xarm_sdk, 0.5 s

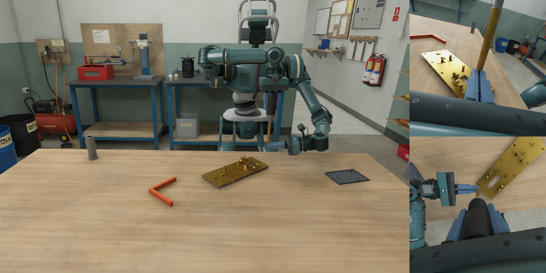R 488 1 1050, 0 1 -100, 5 -100 0, 37. L 489 11 873, -20 -97 -16, -98 21 0, 2. Base. Camera 1585 -283 1347, -93 1 -37, 0 100 0
right.set_servo_cartesian([488.1, 0.8, 1049.6, -179.7, -0.2, 2.9])
right.set_gripper_position(288)
left.set_servo_cartesian([489.2, 10.7, 872.7, -179.4, -80.6, -102.5])
left.set_gripper_position(14)
base.move(0.0, 0.0, 0.0)

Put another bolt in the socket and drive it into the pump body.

right.set_servo_cartesian([487.9, 0.8, 1050.8, -179.7, -0.2, 2.9])
right.set_gripper_position(210)
left.set_servo_cartesian([489.2, 9.3, 882.3, -179.6, -84.7, -102.2])
left.set_gripper_position(19)
base.move(0.0, -0.1, 0.0)
